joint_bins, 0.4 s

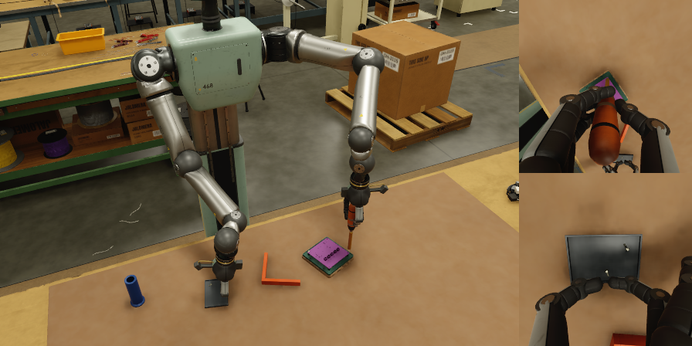R joints 26 -7 -17 53 56 -85 153, 550 -174 25, -9 -13 -99, -98 18 7, 6, tips 0 -13 128, 23 102 129, 0 11 130, -23 103 129. L joints 93 37 -122 81 -62 9 -64, 575 298 196, -3 0 -100, 95 -31 -3, 22, tips 0 22 145, 23 4 141, 0 -18 146, -23 -11 147. Torso joints 884. Base. Camera 1501 -323 1190, -77 25 -59, 34 94 -5

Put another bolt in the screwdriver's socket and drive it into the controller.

128 128 128 128 128 128 128 13 128 128 128 128 128 128 128 128 128 128 128 128 125 127 128 126 130 129 127 15 128 128 128 128 128 128 128 128 128 128 128 128 128 128 128 128
